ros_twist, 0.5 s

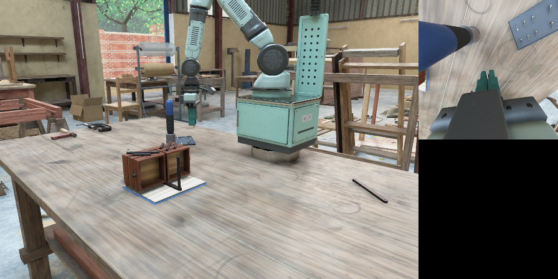R 202 -275 131, 1 1 -100, -80 -60 -1, 6. Camera 1030 668 389, -68 -69 -26, -71 70 -1

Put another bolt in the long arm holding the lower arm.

twist: {linear: {x: 0.161, y: 0.139, z: 0.085}, angular: {x: 0.63, y: 0.33, z: -0.56}}
gripper: {position: 0.004}
